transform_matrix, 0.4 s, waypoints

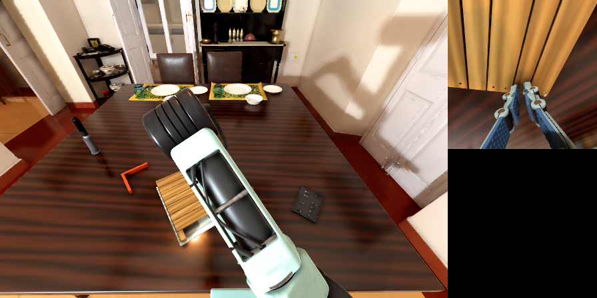R 618 179 66, 32 -19 -93, 51 86 0, 11. Base. Camera 4 134 688, 76 -1 -66, -1 -100 0
matrix: -0.801 0.506 0.321 0.618 0.468 0.863 -0.193 0.179 -0.374 -0.004 -0.927 0.066; gripper: 0.011
base: 0.000 0.000 0.000

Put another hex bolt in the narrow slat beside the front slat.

matrix: -0.802 0.506 0.318 0.618 0.468 0.863 -0.193 0.179 -0.372 -0.006 -0.928 0.090; gripper: 0.010
